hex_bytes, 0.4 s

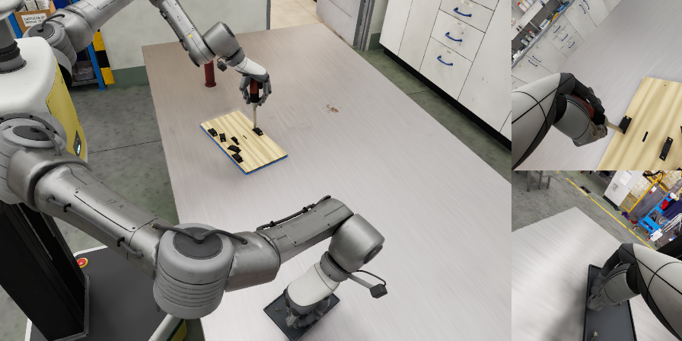R 106 788 380, 2 100 -3, -93 1 -37, 0, tips 19 45 122, 20 56 123, 7 48 70, -11 46 62. L -4 667 1078, -4 100 3, -100 -3 -5, 19, tips 15 -31 134, 26 -67 135, 6 -66 135, -11 -47 60. Base. Camera 794, 0 67 74, 100 0 0

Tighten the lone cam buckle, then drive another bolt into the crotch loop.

800800800800800800FFF8007F38008008008008008008008008008007AB7F06F7800800800F5A800800800800800800800800800800800800800800800
